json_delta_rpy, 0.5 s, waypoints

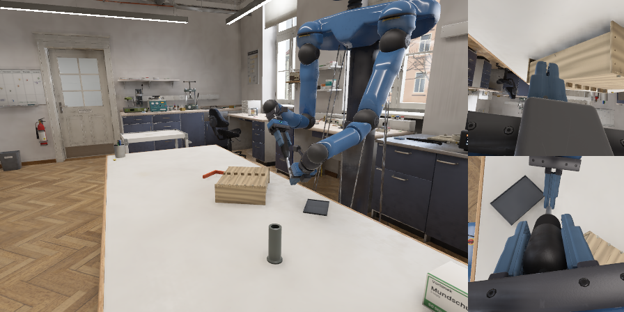R 446 -73 262, 28 65 -71, 96 -17 22, 36. L 499 21 116, -26 -67 -70, 91 -41 6, 2. Base. Camera 1428 722 501, -63 -74 -23, -76 65 -2

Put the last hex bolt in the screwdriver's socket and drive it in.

{"right": {"position": {"x": 1.7, "y": 1.2, "z": 0.9}, "rotation": {"roll": 4.2, "pitch": 11.7, "yaw": -17.3}, "grip": 0.30}, "left": {"position": {"x": -0.4, "y": -0.3, "z": -0.5}, "rotation": {"roll": 0.1, "pitch": -0.2, "yaw": -0.2}, "grip": 0.00}, "base": {"forward": -0.6, "left": 0.0, "turn_left": 0.0}}
